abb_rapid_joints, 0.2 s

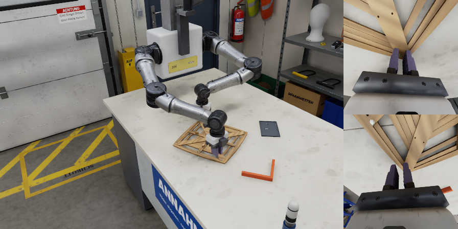R joints 78 21 -89 55 -98 81 29, 677 -186 55, 0 0 -100, -10 100 0, 14. L joints 78 10 -105 111 72 -78 56, 354 -45 27, 0 0 -100, -75 -66 0, 14. Torso joints 262. Base. Camera 1524 -851 896, -77 40 -51, 49 87 -6
T_ROB_R: MoveAbsJ [77.7,21.1,-88.6,54.7,-97.9,80.7,28.6], vmax, fine, tool0;
T_ROB_R: g_MoveTo 14.2;
T_ROB_L: MoveAbsJ [78.1,10.1,-105.5,111.2,72.3,-78.2,55.7], vmax, fine, tool0;
T_ROB_L: g_MoveTo 14.1;
Set_torso [262.0];
Set_base [0.0,0.0,0.0];

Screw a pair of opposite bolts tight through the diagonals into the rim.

T_ROB_R: MoveAbsJ [78.1,24.3,-89.2,60.4,-97.6,80.9,13.2], vmax, fine, tool0;
T_ROB_L: MoveAbsJ [76.1,10.6,-103.0,111.3,71.3,-80.9,80.0], vmax, fine, tool0;
Set_torso [259.1];
Set_base [-0.1,0.0,0.0];
